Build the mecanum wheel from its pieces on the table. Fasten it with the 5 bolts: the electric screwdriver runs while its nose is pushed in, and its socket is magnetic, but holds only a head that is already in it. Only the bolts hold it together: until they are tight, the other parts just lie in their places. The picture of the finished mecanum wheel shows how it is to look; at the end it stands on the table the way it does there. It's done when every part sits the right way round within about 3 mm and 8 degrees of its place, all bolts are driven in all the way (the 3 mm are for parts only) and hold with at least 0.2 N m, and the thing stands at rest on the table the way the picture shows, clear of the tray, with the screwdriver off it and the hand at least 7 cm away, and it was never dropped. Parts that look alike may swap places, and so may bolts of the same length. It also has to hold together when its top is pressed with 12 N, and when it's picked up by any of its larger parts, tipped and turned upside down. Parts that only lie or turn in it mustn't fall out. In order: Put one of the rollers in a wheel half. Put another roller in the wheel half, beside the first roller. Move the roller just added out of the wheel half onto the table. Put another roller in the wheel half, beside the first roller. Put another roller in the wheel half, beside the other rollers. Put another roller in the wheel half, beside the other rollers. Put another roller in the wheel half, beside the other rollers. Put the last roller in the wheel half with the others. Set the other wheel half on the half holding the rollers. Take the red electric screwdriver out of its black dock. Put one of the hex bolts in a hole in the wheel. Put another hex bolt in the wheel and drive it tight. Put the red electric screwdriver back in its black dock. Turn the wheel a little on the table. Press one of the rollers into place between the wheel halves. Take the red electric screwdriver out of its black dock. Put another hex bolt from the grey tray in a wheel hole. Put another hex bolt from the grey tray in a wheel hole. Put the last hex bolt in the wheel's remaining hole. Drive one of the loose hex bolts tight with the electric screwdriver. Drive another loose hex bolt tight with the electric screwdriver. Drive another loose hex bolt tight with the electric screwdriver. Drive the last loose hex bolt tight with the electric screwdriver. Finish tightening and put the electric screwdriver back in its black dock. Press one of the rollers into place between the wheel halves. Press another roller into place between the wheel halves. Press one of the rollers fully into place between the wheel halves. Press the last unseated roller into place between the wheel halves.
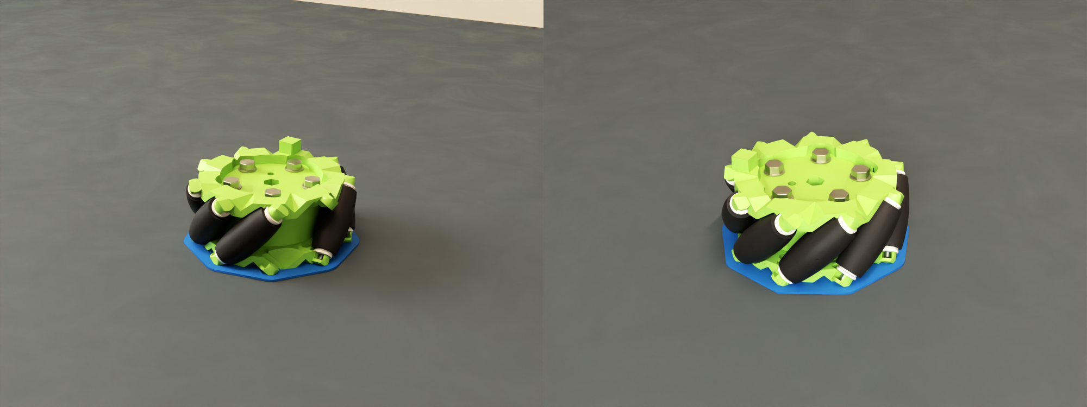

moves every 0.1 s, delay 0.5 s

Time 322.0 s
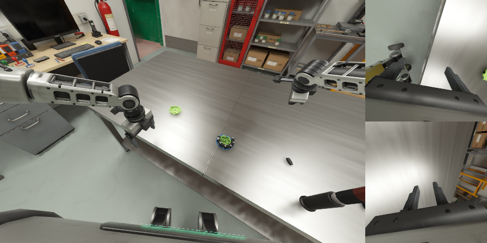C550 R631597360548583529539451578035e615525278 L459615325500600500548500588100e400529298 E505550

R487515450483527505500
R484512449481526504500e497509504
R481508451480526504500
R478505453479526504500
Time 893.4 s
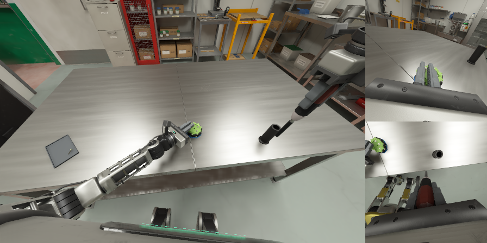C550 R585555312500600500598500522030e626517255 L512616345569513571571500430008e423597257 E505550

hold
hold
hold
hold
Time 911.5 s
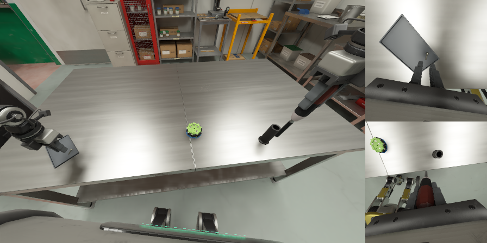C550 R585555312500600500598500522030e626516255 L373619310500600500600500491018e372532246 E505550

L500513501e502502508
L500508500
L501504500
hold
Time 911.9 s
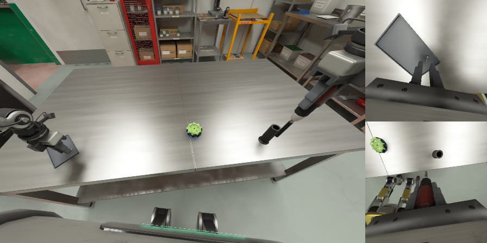C550 R585555312500600500597500522030e626516255 L372626311500600500600500491017e373531251 E505550

hold
hold
hold
hold
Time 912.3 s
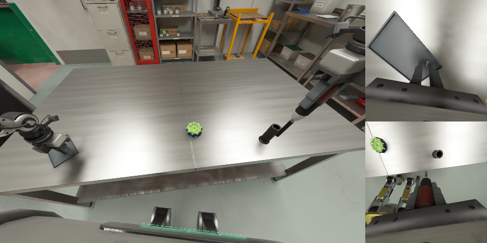C550 R585554312500600500597500522030e626516255 L372629312500600500600500491017e373530254 E505550

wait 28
L500502500500500500483
hold
hold
hold
hold
hold
hold
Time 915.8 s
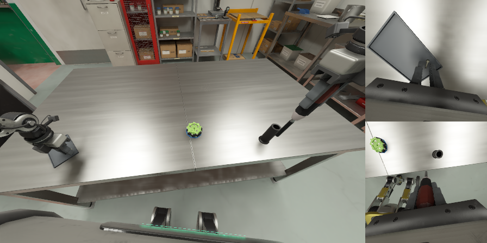C550 R585555312500600500598500522030e626516255 L372629312500600500600500491003e373530254 E505550

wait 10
L500500499
L500498499
L498495498
L496492496
L494495493
L492500493
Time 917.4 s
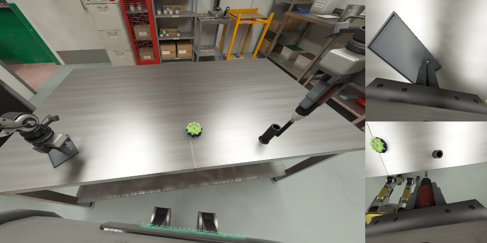C550 R585555312500600500597500522030e626516255 L372629312500600500600500491003e373530254 E505550

L493503495
L497505497
L499506498
L500505500
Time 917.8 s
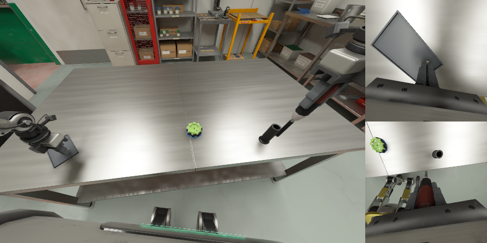C550 R585554312500600500598500522030e626516255 L371626310500600500600500491003e373531251 E505550

hold
hold
hold
hold
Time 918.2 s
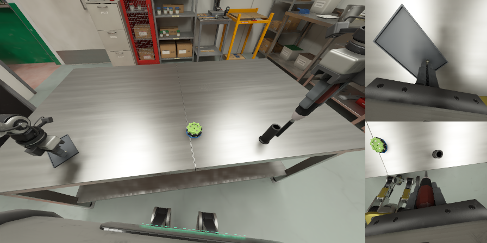C550 R585554312500600500597500522030e626516255 L369628308500600500600500491003e373531249 E505550

hold
hold
hold
hold
L500501500500500500514
L500501500500500500513
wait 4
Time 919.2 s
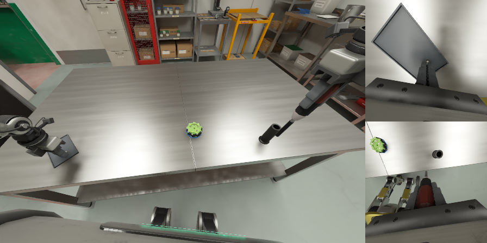C550 R585555312500600500598500522030e626516255 L369629308500600500600500491003e373531250 E505550

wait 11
L500498499
L499495499
L499490500
L499486500500500500505
L500485498
L500485497500500500497e499499489
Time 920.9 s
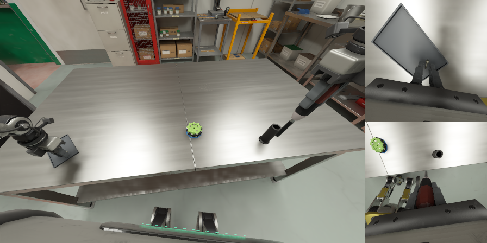C550 R585555312500600500597500522030e626516255 L369629308500600500600500491016e373531250 E505550

L500488498
L500492499
hold
hold
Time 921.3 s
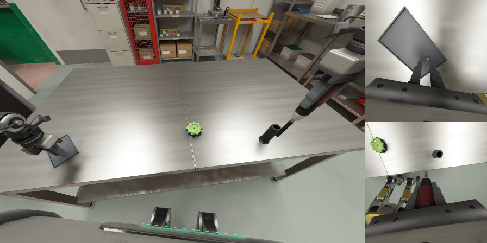C550 R585555312500600500598500522030e626516255 L369624308500600500600500491021e372532247 E505550

hold
hold
hold
hold
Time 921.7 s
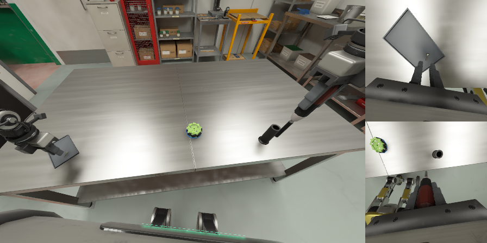C550 R585555312500600500598500522030e626516255 L369620307500600500600500491018e372532243 E505550

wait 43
L500501502
L500504505
L501509508500499500500
L501514511
L501516511
L500516511
L500513507e503503514
